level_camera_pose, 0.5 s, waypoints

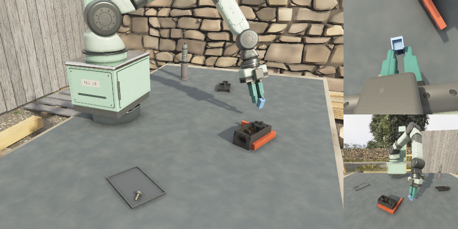R 322 394 1047, 22 94 -26, -94 13 -31, 16. Camera 476, 0 40 92, 100 1 0
R581599512522594474406513469016

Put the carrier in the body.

R576593494519597515403516519000
